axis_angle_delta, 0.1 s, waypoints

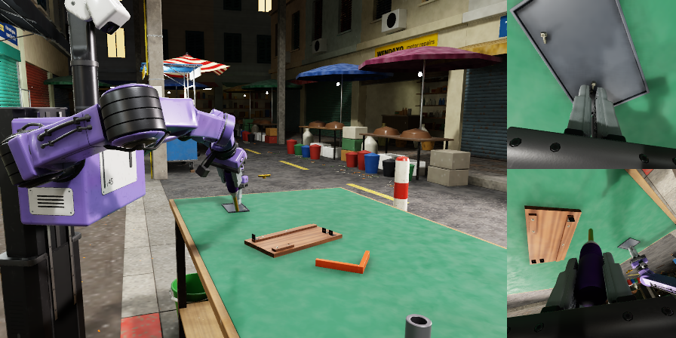R 404 122 1006, 2 68 -74, -94 27 22, 31. L 307 783 779, 0 0 -100, -97 24 0, 9. Base. Camera 603 -950 1203, -12 98 -15, 99 12 0

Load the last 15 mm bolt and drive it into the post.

right position: 0.0 -0.1 0.0; rotation: -0.93 -0.37 0.04 0.6; gripper: 2.2
left position: 0.0 0.1 -0.3; rotation: 0.61 -0.78 -0.12 0.1; gripper: 0.9
base: 0.0 0.0 -0.1
